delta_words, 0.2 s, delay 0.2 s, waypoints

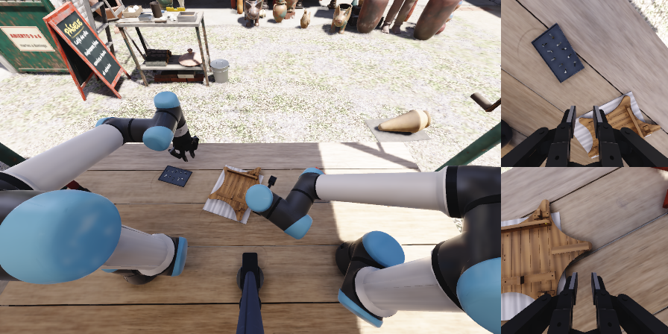R 60 738 357, 13 91 40, 89 7 -45, 21. L -275 665 544, -1 100 0, 76 1 65, 26. Camera 855, 0 81 59, 100 0 0

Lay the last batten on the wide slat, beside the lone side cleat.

R right 52 up 7 away 10 tipnear 2 cw 3 tipleft 2 L right 0 tipaway 0
